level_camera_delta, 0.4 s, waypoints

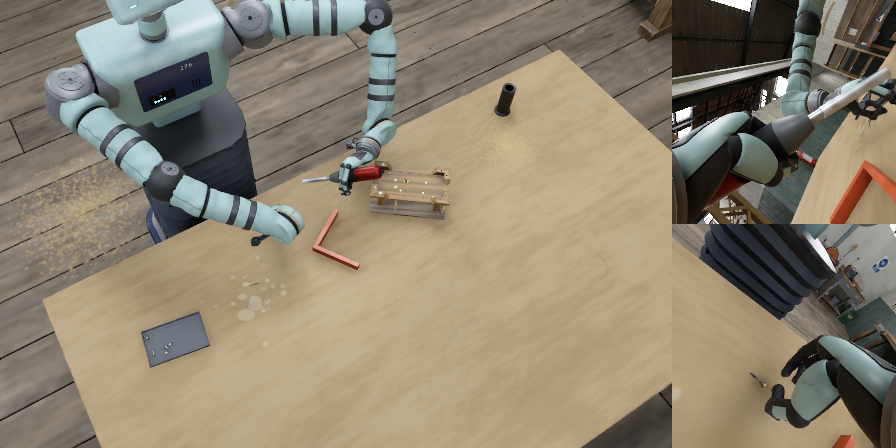R -152 1467 872, 0 100 0, -21 0 98, 6, tips 15 26 90, 15 53 92, 5 37 62. L 23 1364 922, -21 59 -78, 46 76 46, 0, tips 13 -34 102, 18 -39 103, 5 -34 101. Base. Camera 1492, 0 86 52, 100 0 0

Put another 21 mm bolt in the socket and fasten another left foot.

R487530498500502500501t500500501i500499500m500500500 L500499500500500500500t494480490i497519488m500502498 B500500500
